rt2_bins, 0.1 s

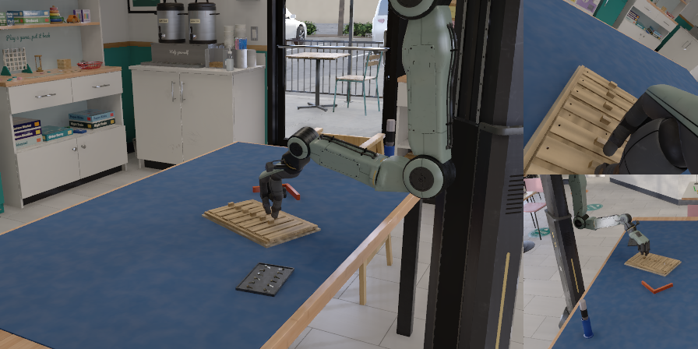R 325 -341 60, 3 -3 -100, 26 -97 3, 4, tips 20 40 149, 21 72 150, 8 52 89, -13 48 80. Base. Camera 741 1207 637, -23 -93 -28, -97 24 -1

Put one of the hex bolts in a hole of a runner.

0 128 128 130 128 128 128 246 128 128 128 128 128 128 128 128 128 128 128 128 128 128 128
